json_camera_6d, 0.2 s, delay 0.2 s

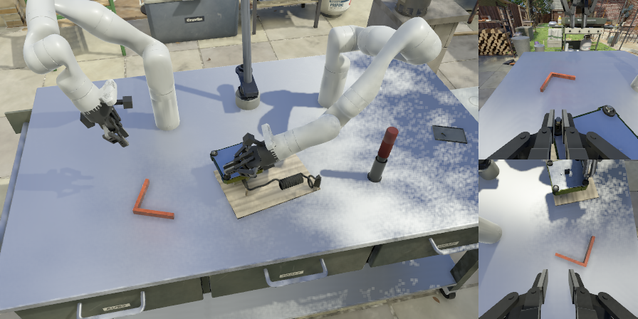R -343 -69 1172, 34 57 75, 20 73 -65, 31. L -22 25 1223, -88 38 28, -11 -75 66, 10. Camera 1064, 0 -67 -74
{"right": {"position": [-0.343, -0.069, 1.172], "rotation": [0.920, -0.368, -0.131, 0.199, 0.731, -0.653], "gripper": 0.031}, "left": {"position": [-0.022, 0.025, 1.223], "rotation": [-0.457, -0.549, -0.700, -0.112, -0.745, 0.657], "gripper": 0.010}}

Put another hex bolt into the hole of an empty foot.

{"right": {"position": [-0.343, -0.069, 1.172], "rotation": [0.920, -0.368, -0.132, 0.199, 0.731, -0.653], "gripper": 0.031}, "left": {"position": [-0.024, 0.029, 1.228], "rotation": [-0.454, -0.550, -0.701, -0.113, -0.745, 0.658], "gripper": 0.006}}
